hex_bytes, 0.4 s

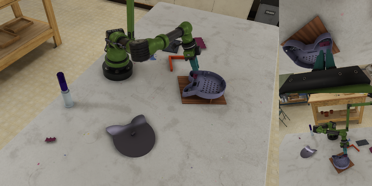R 302 720 923, 39 91 -14, 36 -1 93, 10. Camera 811, 1 70 71, 100 -1 0

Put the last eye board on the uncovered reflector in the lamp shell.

7CD7FD73281CA1C7FBE54
